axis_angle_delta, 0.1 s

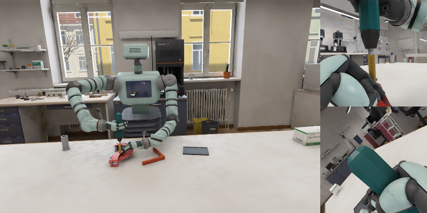R 533 -50 206, -51 86 -4, 86 50 -12, 0, tips 12 44 99, 17 33 101, 4 32 98. L 536 -85 51, -8 -86 -50, -79 36 -50, 0, tips 17 -37 68, 16 -34 102, 5 -37 62. Base. Camera 1517 77 515, -97 5 -22, 6 100 -3

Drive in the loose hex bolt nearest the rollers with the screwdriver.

right position: 0.0 0.0 -0.4; rotation: 0.57 0.54 -0.61 0.6; gripper: 0.0; thumb: 0.3 1.6 -0.8; index: -0.2 -1.5 -0.9; middle: 0.0 0.2 0.1
left position: 0.0 0.0 -0.1; thumb: 0.0 0.0 0.0; index: 0.0 0.1 0.0; middle: 0.0 0.0 0.0
base: 0.0 0.0 0.0
